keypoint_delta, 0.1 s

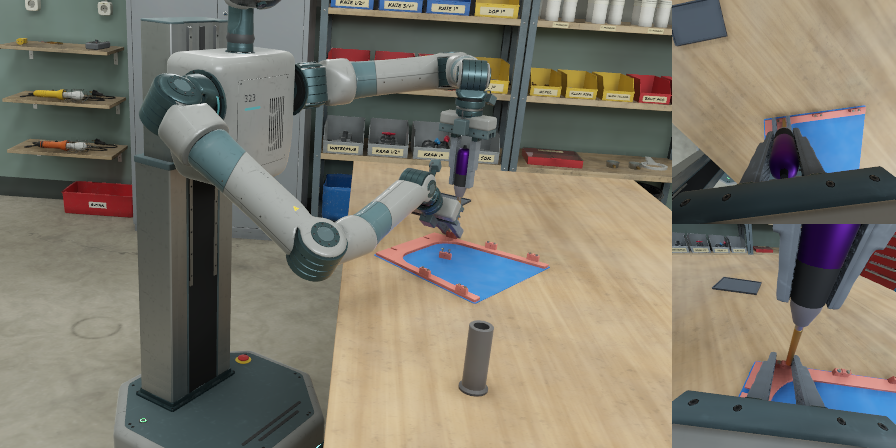R 328 604 1746, 47 61 64, 80 0 -59, 28. L 337 473 1743, 1 100 1, 81 0 -59, 34. Base. Camera 632, 2 33 94, 100 -6 0

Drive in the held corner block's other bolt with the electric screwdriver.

R500501500522502484477502517 L500504500473500519528500480 B500500500
